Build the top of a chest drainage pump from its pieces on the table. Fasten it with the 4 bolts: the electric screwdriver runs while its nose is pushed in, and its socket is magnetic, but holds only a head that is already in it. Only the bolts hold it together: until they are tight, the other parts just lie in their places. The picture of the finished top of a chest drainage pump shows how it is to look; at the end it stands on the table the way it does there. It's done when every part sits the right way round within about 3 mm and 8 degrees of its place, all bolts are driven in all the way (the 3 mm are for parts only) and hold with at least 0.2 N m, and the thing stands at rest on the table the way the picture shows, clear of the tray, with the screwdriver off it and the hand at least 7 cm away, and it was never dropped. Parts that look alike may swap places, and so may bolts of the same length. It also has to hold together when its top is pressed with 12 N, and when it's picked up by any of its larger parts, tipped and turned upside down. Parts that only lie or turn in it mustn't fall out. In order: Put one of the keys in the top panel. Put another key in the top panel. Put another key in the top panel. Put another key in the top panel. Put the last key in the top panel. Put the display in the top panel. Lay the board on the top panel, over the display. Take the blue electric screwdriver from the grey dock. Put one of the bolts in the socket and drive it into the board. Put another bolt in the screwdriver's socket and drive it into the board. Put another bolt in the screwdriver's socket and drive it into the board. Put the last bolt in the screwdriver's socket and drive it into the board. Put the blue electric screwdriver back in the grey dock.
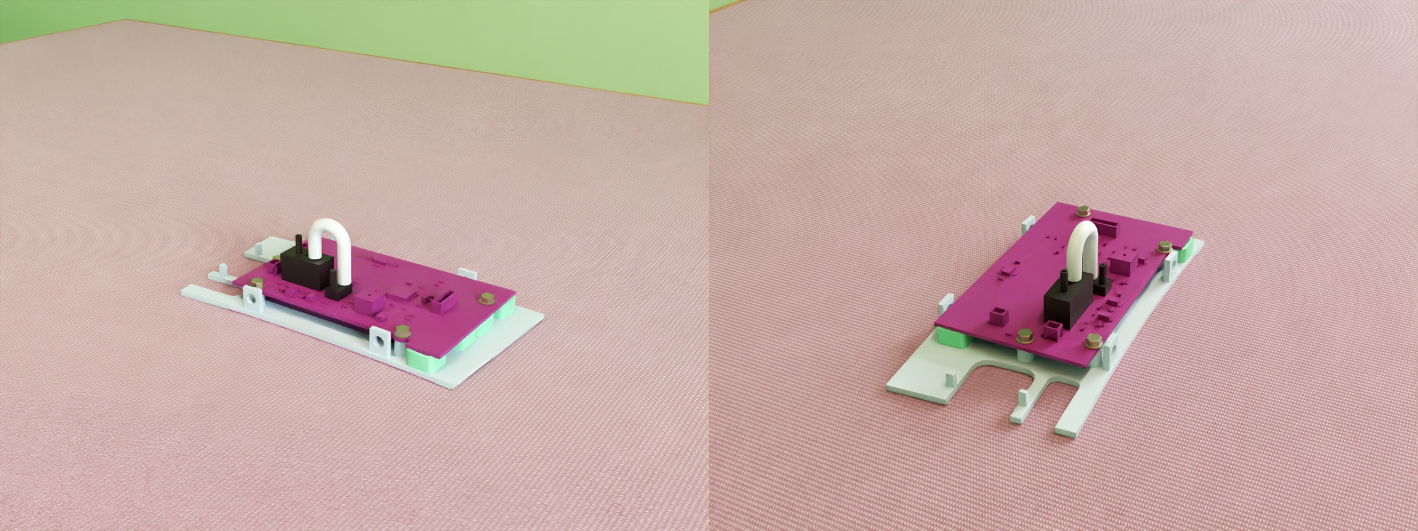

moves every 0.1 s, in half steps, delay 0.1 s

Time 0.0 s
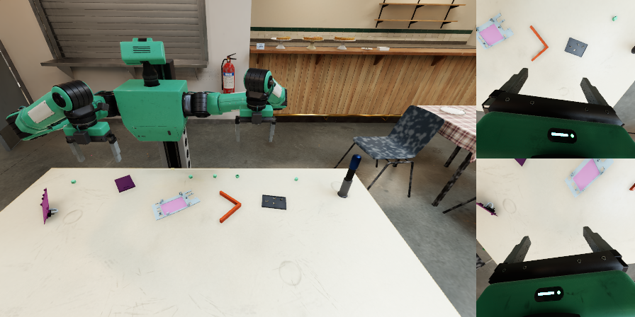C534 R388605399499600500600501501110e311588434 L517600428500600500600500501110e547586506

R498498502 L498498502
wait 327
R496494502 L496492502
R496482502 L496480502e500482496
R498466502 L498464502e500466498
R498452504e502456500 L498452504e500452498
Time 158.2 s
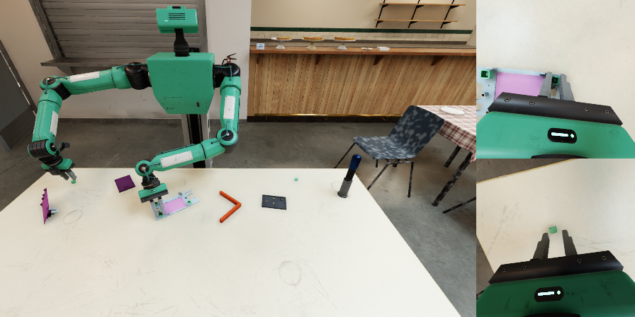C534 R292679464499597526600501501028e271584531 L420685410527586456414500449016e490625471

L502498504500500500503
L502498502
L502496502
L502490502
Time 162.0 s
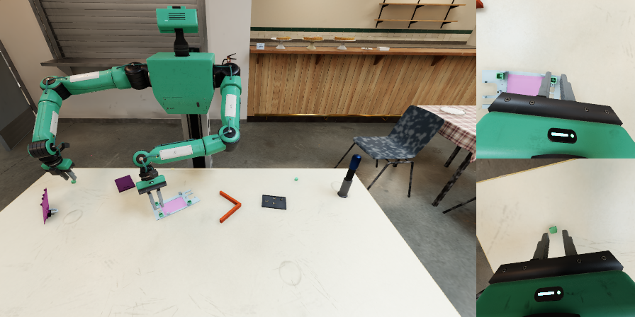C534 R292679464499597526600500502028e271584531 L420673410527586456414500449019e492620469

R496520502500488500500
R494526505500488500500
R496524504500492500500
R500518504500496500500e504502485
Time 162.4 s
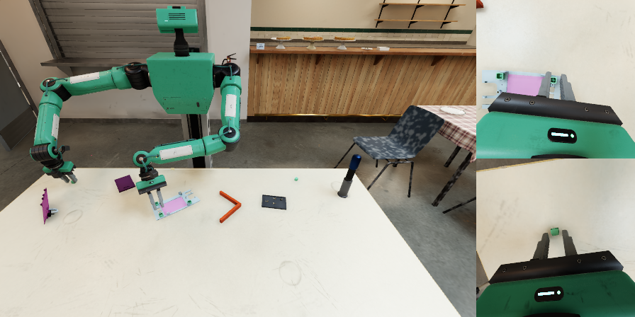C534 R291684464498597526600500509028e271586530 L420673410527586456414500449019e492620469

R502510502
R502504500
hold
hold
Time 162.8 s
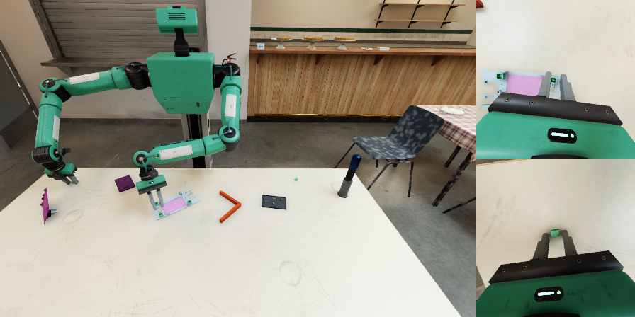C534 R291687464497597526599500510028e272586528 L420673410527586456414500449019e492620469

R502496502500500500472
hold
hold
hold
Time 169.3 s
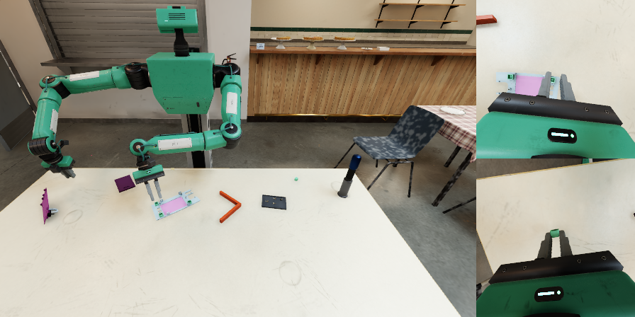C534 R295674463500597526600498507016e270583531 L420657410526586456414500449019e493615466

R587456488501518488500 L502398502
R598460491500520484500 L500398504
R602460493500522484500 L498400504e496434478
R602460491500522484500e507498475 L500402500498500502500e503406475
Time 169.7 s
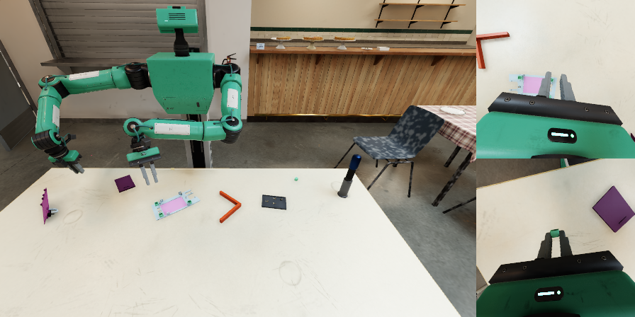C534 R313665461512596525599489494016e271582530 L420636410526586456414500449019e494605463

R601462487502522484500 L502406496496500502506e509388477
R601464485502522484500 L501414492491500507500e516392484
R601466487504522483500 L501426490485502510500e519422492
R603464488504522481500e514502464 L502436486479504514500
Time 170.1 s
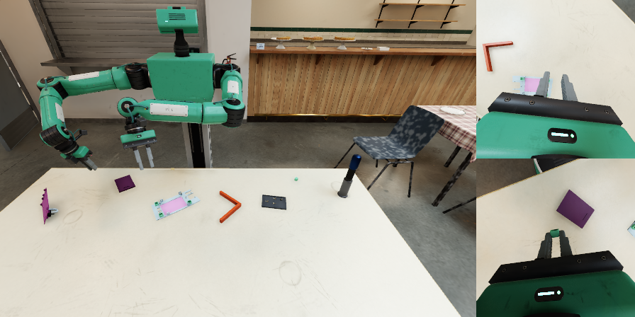C534 R333657458526594523595479478016e273583524 L420618408524584452414495449025e496585458

R606466490504520481500 L504450483474504517500
R607466486504520483500 L504456485470504519500
R603468486506520483500 L505460491470504519503
R601464485506520483500 L504460502470504521500
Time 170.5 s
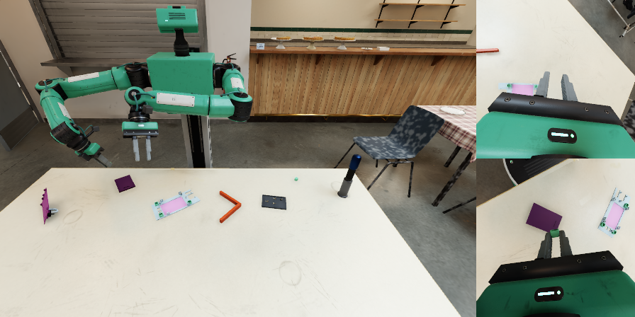C534 R355651455541589521588469464016e276584517 L420607405512576436414475455025e503578458

R597462485506520483500e523504455 L504460516470506521500
R599464485508520481500 L504458536470506521500
R599466487508520481500 L506458550470504519500
R601466487510520483500 L504466558470504519500
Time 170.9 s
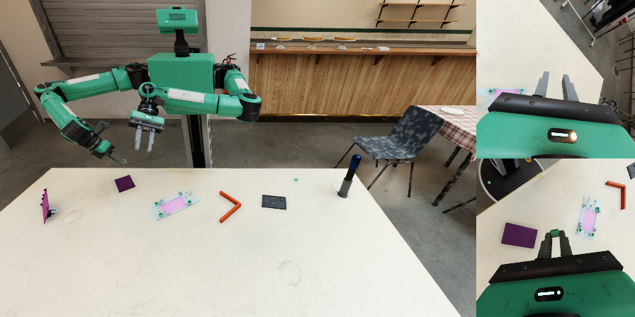C534 R375644451554582519577461450016e280585508 L421599409499561421418454465028e512580460

R603462488510518483500 L503480560472506519500
R603460488510518483500e535508452 L505500562474504517500
R600462491510518483500 L506518568476504515500
R587468490510514483500 L504536572479504512500
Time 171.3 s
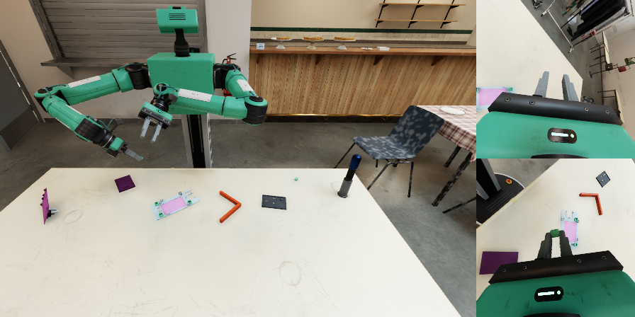C534 R397636448566573517564457437016e287588498 L421597422489543410425438479028e518583462

R575474490508512485500 L503550576481504512500
R557480490507510489500 L503558580481504512500
R540488494505508493500e520502478 L503560582483504512500
R520494498 L501558584483502512500e489554509
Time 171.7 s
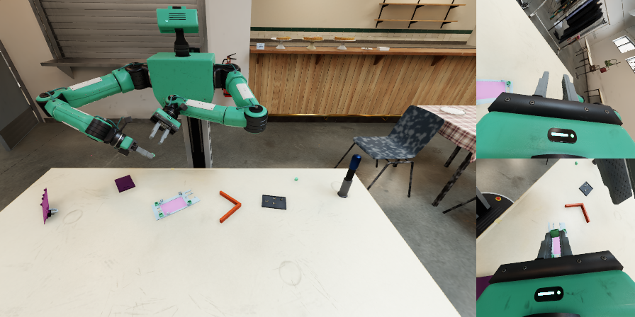C534 R411631446574566516555455429016e293590491 L422607438483529406430429491028e520593464

R508496501 L499556579483502512500
L495554565483504512500
L493552545487502510500
R500498502 L490540519491502505500
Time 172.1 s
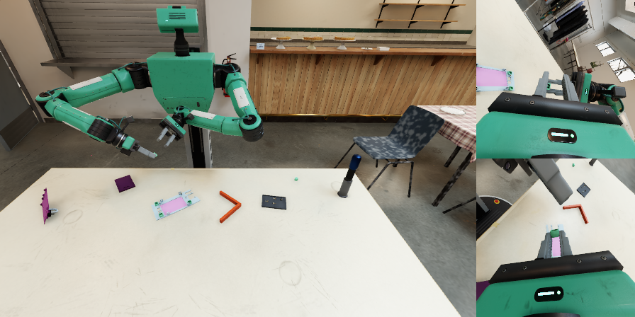C534 R412631445575565515554455428016e294589489 L421618451479518404436423500028e517605466

L486530502
L487518491498500500500
L491512489
L495506494
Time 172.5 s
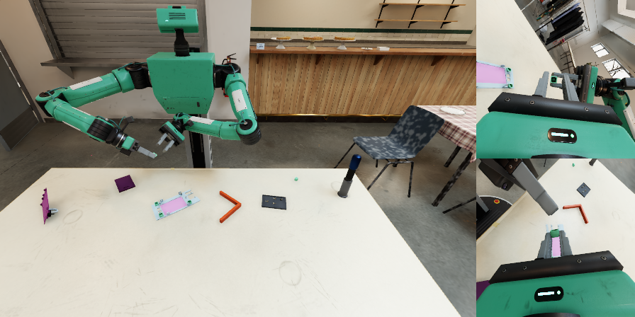C534 R412631445575565515554455429016e294589490 L418625452478513403438422504028e514610467

hold
hold
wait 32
L500498498
L497500494e500494496
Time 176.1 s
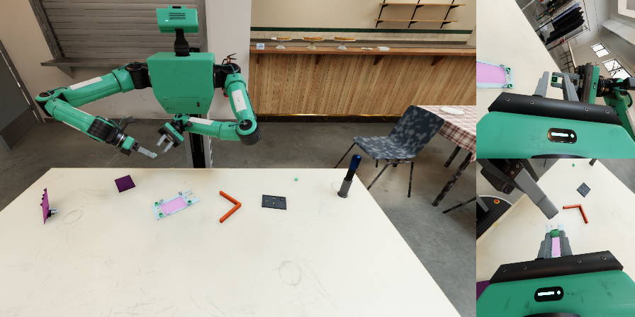C534 R412631445575565515554455429016e294589490 L418626452478513403438422504028e514610467

L493504489
L486508485
L484506484500500502500
L488506483
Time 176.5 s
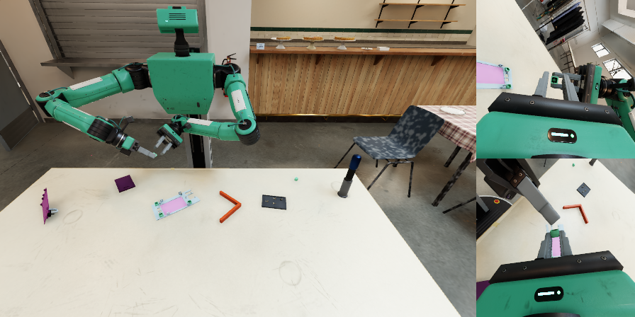C534 R412631445574565515554455429016e294589490 L416627449478513403438422504028e513610467

L495506489
L497504494
hold
hold
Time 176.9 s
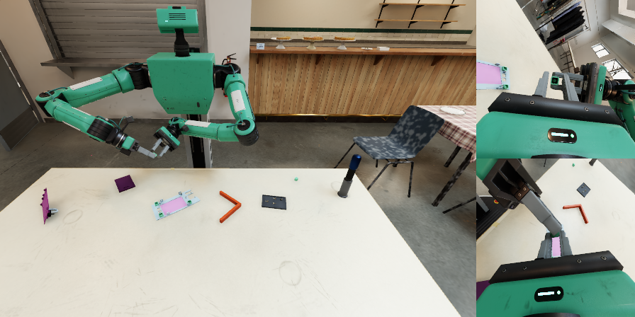C534 R412631445574565515554455429016e294589490 L414628446478513403438421503028e512610467

L502498502500500500472
hold
hold
L502498502
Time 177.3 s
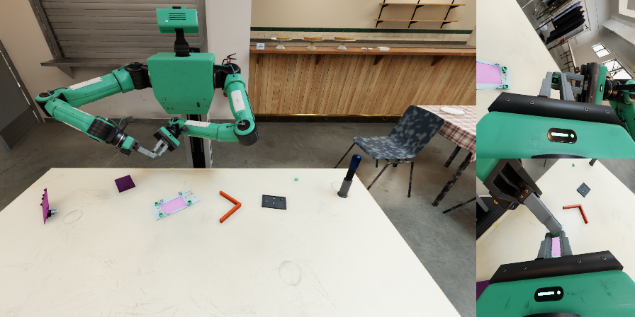C534 R412631445575565515554455429016e294589490 L414629446478513403438421503016e512610467

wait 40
R502498502500500500515
R502498502500500500512
hold
hold
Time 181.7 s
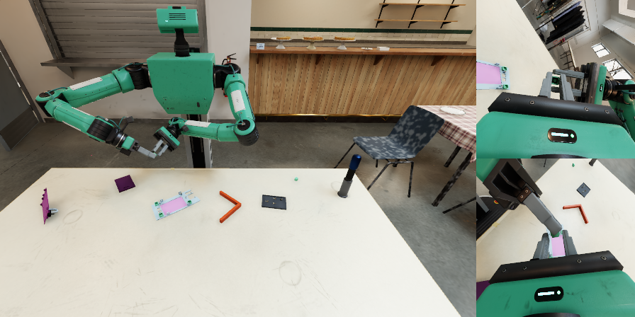C534 R412631445575565515554455428028e294589490 L414628446478513403438421503015e512610467

hold
R500500500 L503498506
R498502498 L505496508
R491506491 L507498507502500498500
R484512482 L509502505504500498500
R475514473 L510514497509498493500
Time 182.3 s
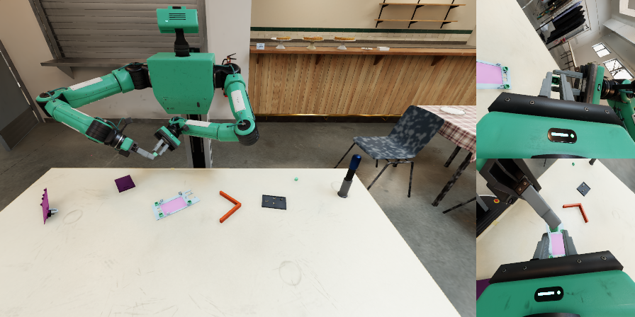C534 R410632444575565515554455428028e294590490 L414628447478514403438422503015e512610467

R464512468498500504500 L509526489517496490500
R453508473497500510500 L508538479523496485500e502496498
R444506484496500517500 L505546471526494483500
R433506495495500523500 L502550468528494481500
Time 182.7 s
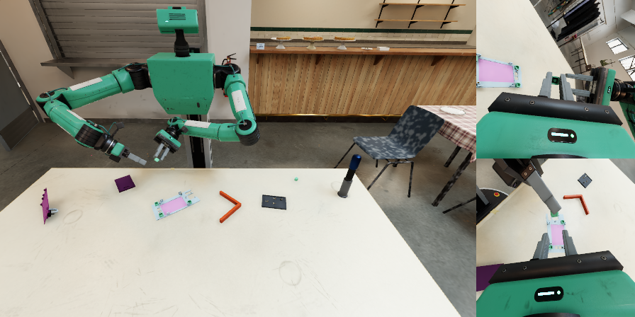C534 R402635438572568515556457429028e293590491 L416635443483528406431428491015e513610467

R424504505493500529500e480464518 L498550468530494481500
R415510510494500535500 L500552468530494481500
R409514512494500537500 L502550466530496481500
R409518514494500537500 L502552466530496481500
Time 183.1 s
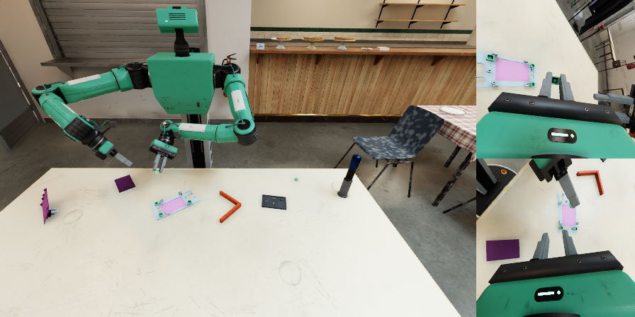C534 R385637438555582511564467431028e288584496 L415646436492549413423442474015e511610466

R411518514492500537500 L500552466530496481500
R409516514492500537500e481476524 L500554468530494481500
R409514514494500535500 L502550468530496481500e471498495
R409512512494500537500e483484526 L504548467530496481500
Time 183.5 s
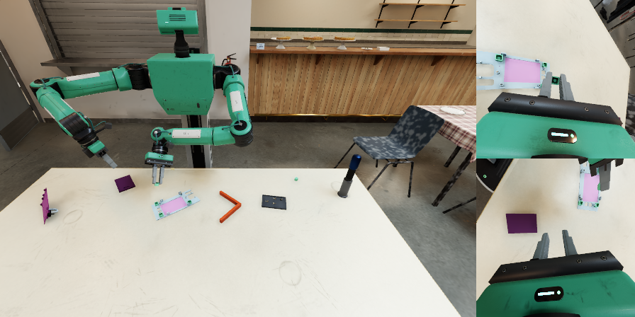C534 R366641441532594506571480432028e283579502 L415658428504567426417461460015e506611465

R413510512492500537500 L504540467528496481500
R419518513494500533500 L503548472530496481500
R428512508495498529500 L502540468528496481500
R451510508496500521500 L503544472526496483500
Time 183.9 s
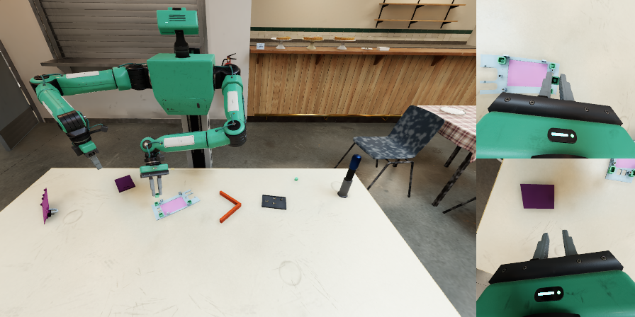C534 R347644443509600502573495432028e279577509 L416667421517580442414483452015e499611464

R468504506498500514500 L503548475523496487500
R484500504499500508500 L502544482515498490500
R496498502 L503538490509498493500
L502526498
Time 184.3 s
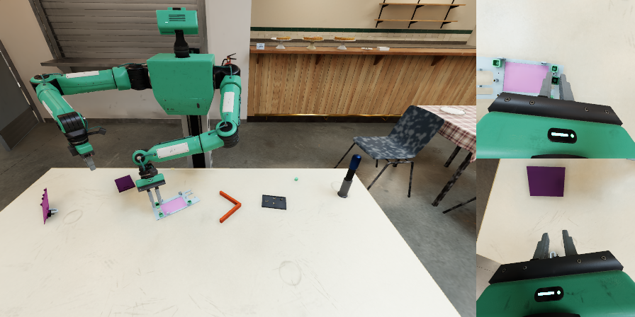C534 R341646443500600501574500433028e278576511 L416677416526585455414499449015e491612465

L502518502
hold
hold
hold
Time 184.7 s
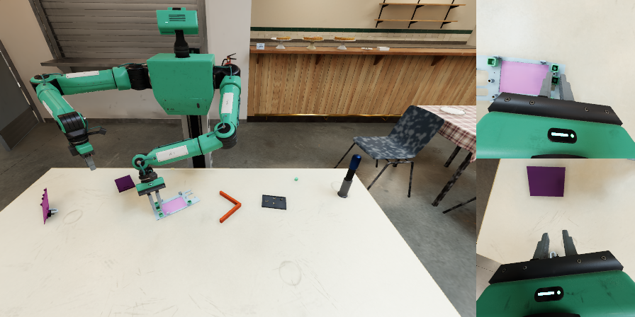C534 R341646443500600501574501433028e278576511 L416681416527586456414500448015e489614466

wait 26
L502502502500500496500
L504504504499500492500
L503506506496500486500
L502508504496498482500
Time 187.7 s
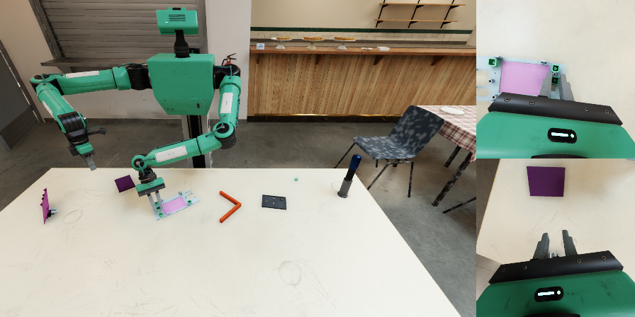C534 R341646443500600501574501433028e278576511 L416682416530584455415503448015e487614466

L504508502496498480500
L504506502496498480500
L504504502496500486500
L502502502497500492500
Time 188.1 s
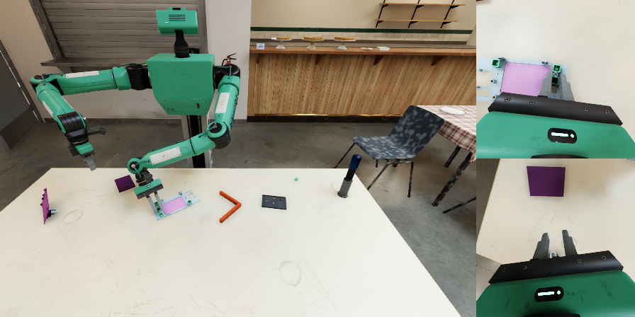C534 R341646443500600501574501433028e278576511 L416684416542578453416513447015e481615466

L500500502
L496500504
L496500502500500502500
L498500502501500506500
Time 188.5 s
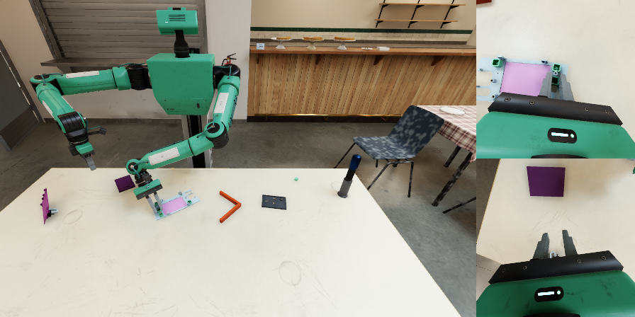C534 R341646443500600501574501433028e278576511 L416684416543577453417514447015e478615467

L500500502504500514500
L502502502504500522500
L504502502505500524500
L506502501504500522500
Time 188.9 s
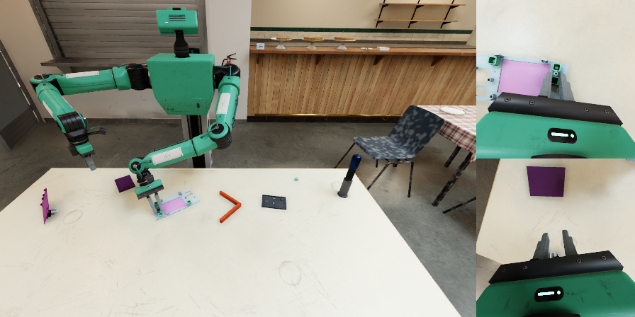C534 R341646443500600501574500433028e278576511 L416685416535582455415506447015e482616467

L508502501504500514500
L508502501
L508502501500500500500
hold
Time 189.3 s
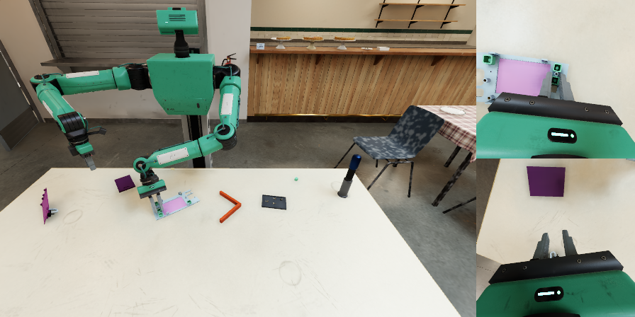C534 R341646444500600501574500433028e278576511 L416685416527586456415500447015e488617467

hold
hold
hold
hold
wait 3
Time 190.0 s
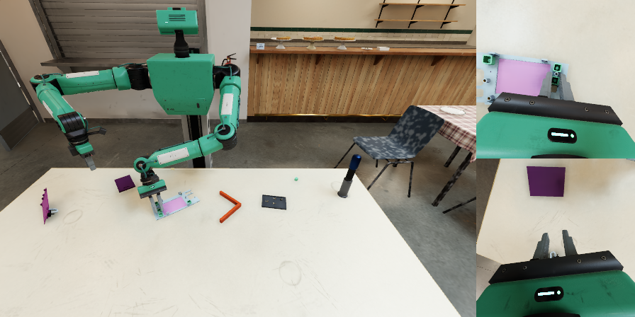C534 R341646443500600501574500433028e278576511 L416685416527586456415499447015e489617467

hold
hold
hold
hold
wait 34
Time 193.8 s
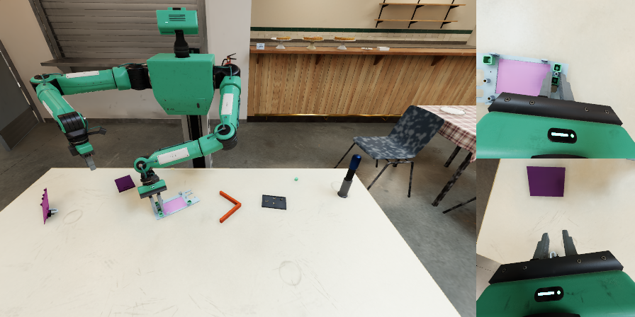C534 R341646443500600501574500433028e278576511 L417685416527586456415500447015e489617467

hold
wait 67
L504500500500500500515
L504500500500500500504
hold
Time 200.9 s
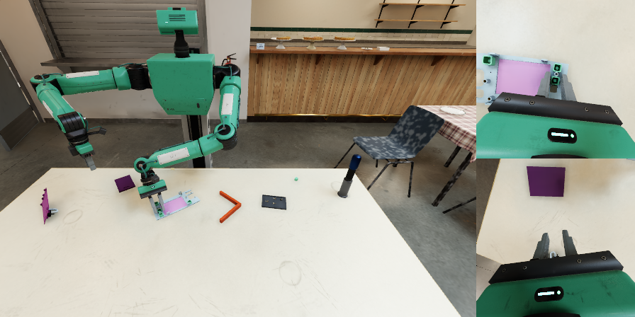C534 R341646443500600501574500433028e278576511 L417685416527586456415500447030e489617467

L500496502
L500492502
L502480504
L502468504
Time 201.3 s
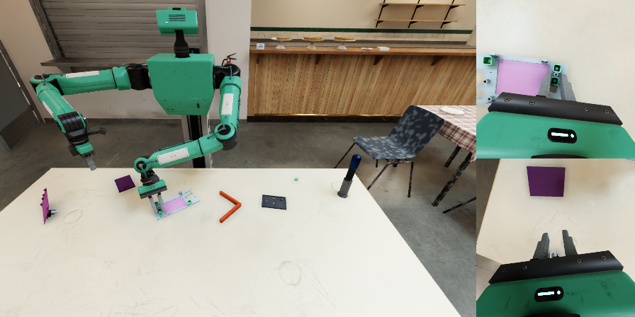C534 R341646443500600501574500433028e278576511 L417684416527586456415500447019e489617467

L502452504
L502440504500498500500
L511432505498494502500
L523434507496488504504
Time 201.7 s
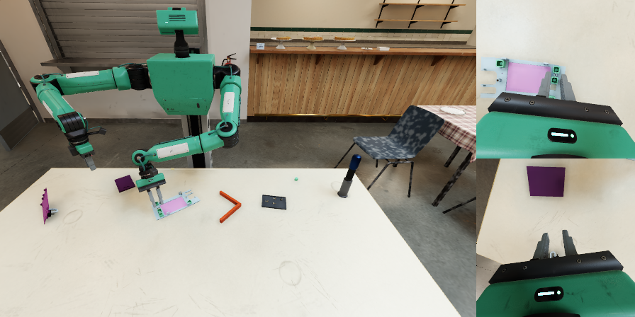C534 R341646443500600501574500433028e278576511 L417674417527586456415500447019e491613465

L542452511495482509500
L556472514491476511500e553496502
L565488519489472513500
L567496521490468515500
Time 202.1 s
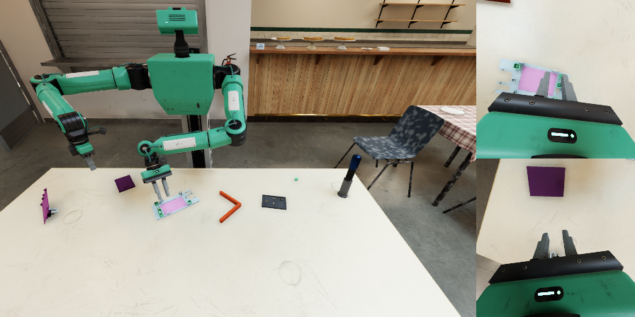C534 R341646443500600501574500433028e278576511 L426665419528585456424491435023e500610464

L569502524490466515500
L567504527490466515500
L566502529490468515500
L568502529490468515505
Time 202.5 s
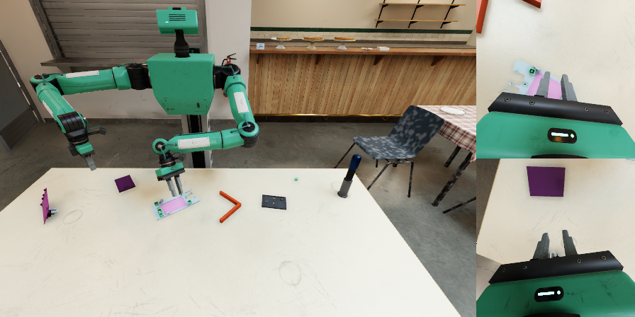C534 R341646443500600501574500433028e278576511 L440666424528585456443478421023e513614468

L569502524490468515500
L571506524489466513503
L567504525489466513500
L565504527488468515504
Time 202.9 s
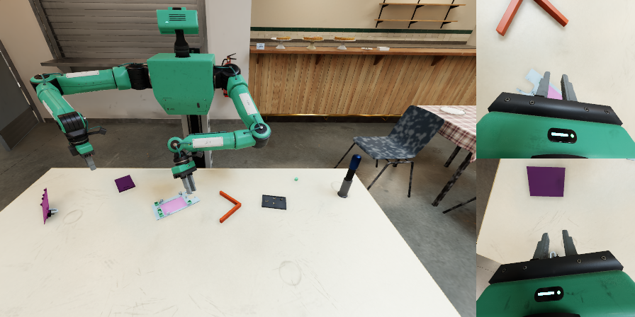C534 R341646443500600501574500433028e278576511 L454667429530585456466466412023e526618474

L563502527488468515500
L565502527490466515500e554510536
L565500527490466515500
L564500529488468515500
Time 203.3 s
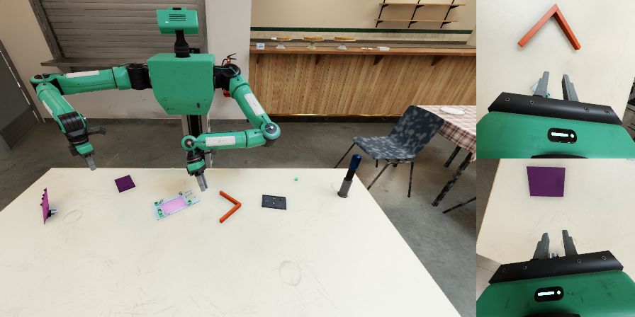C534 R341646443500600501574500433028e278576511 L467667434530585456492457410027e538622482

L562500529488468515500
L561498527488468515500
L563498527489468513500
L567498527489468513500
